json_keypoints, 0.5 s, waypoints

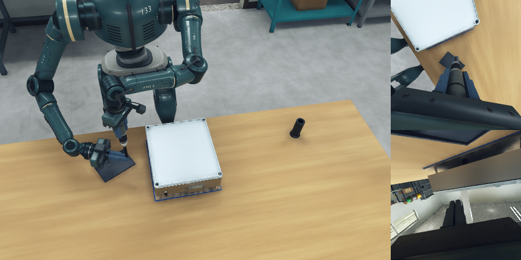R 463 -94 877, 35 93 -8, -94 35 0, 2. L 465 -85 1049, 2 0 -100, 81 -58 1, 30. Base. Camera 1211 -20 1978, -60 16 -79, 21 98 4
{"right": {"points": [421.8, -206.4, 886.8, 473.6, -98.0, 877.3, 453.2, -90.4, 877.3]}, "left": {"points": [462.7, -85.1, 1168.8, 484.9, -99.5, 1049.1, 444.3, -70.4, 1048.5]}, "base": [0.0, 0.0, 0.000]}

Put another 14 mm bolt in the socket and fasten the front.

{"right": {"points": [421.8, -206.2, 886.8, 476.4, -98.8, 877.4, 450.1, -89.1, 877.4]}, "left": {"points": [462.6, -84.7, 1170.0, 473.6, -90.4, 1050.2, 457.3, -78.8, 1049.8]}, "base": [0.0, -0.1, 0.000]}
